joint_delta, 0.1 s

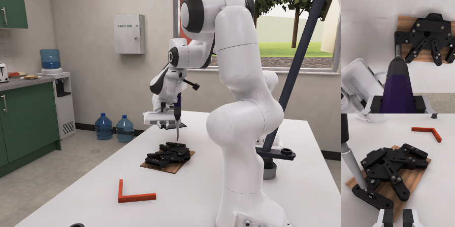R joints -36 40 44 124 39 61 37, 507 -154 109, -41 81 -41, 88 47 4, 11. L joints 32 14 23 112 -7 55 59, 419 -125 270, 2 0 -100, 0 100 0, 34. Camera 18 1080 545, 33 -91 -26, -94 -34 -1

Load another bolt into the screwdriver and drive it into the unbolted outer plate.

R536517486463450529517500 L501503499505498492502490
